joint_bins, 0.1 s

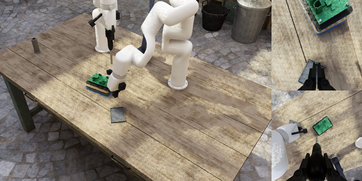R joints 37 1 15 90 -1 88 -103, 358 49 1144, 2 1 -100, -42 -91 -1, 34. L joints -25 3 44 141 17 32 -103, 457 163 856, 3 -22 -98, -95 30 -10, 3. Camera 1282 988 1878, -59 -48 -65, -63 77 0

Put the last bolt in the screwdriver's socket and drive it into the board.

130 141 129 103 124 141 129 30 123 128 125 128 161 140 100 0
